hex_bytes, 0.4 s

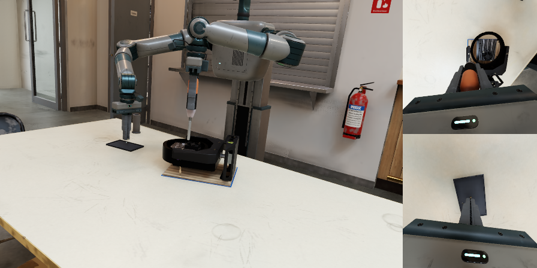R -316 432 1455, 0 100 0, -71 0 -71, 2. L -18 199 1123, -1 100 0, 7 0 100, 35. Base. Camera 475, 2 26 97, 100 -8 0

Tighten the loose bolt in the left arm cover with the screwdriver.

8058007FF800800800FFD4A18D47F3800800800CD3800800800
